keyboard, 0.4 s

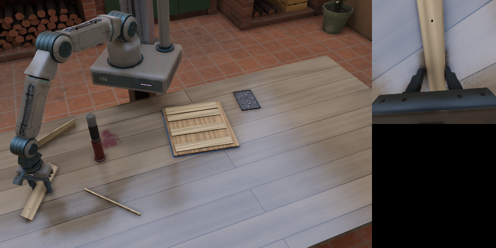R -549 1083 854, 0 100 -1, -99 0 11, 45. Base. Camera 1097, 0 66 75, 100 0 0

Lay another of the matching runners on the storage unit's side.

> z7
